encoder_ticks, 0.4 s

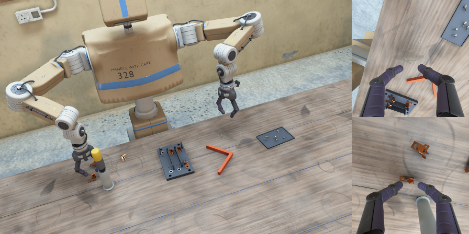R joints 97 48 -119 113 -65 -6 52, 337 -325 48, 0 0 -100, -18 98 0, 32, tips 0 -25 146, 0 24 147. L joints 113 56 -117 127 -75 3 9, 308 341 132, 0 0 -100, 87 50 0, 32, tips 0 24 146, 0 -24 147. Torso joints 479. Base. Camera 1373 -121 1025, -78 16 -61, 29 95 -12
3154,2592,691,3330,1308,1982,2642,32,0,-25,146,0,24,147,3330,2683,714,3497,1190,2086,2150,32,0,24,146,0,-24,147,479,0,0,2048

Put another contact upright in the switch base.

3149,2591,690,3328,1312,1979,2643,32,0,-25,146,0,24,147,3331,2683,714,3496,1190,2087,2150,32,0,24,146,0,-24,147,479,0,0,2048
